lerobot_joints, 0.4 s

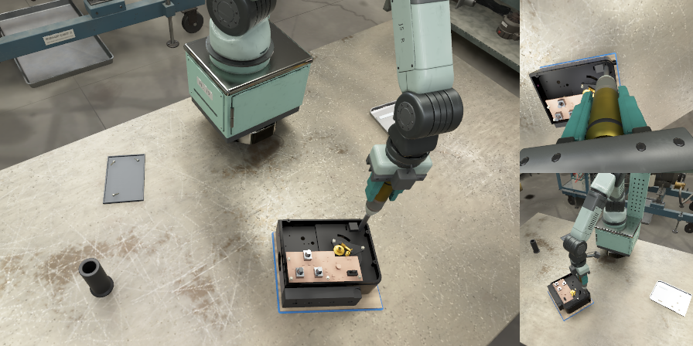R joints -21 37 -26 105 25 45 13, 475 -8 216, -1 3 -100, 52 85 2, 34. Camera 662 -489 829, -46 40 -80, 57 82 8
{"j1.pos": -20.7, "j2.pos": 37.1, "j3.pos": -25.5, "j4.pos": 104.6, "j5.pos": 24.7, "j6.pos": 44.6, "j7.pos": 13.1, "grip.pos": 36}

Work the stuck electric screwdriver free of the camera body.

{"j1.pos": -17.9, "j2.pos": 36.8, "j3.pos": -23.1, "j4.pos": 107.0, "j5.pos": 27.6, "j6.pos": 40.9, "j7.pos": 9.3, "grip.pos": 25}
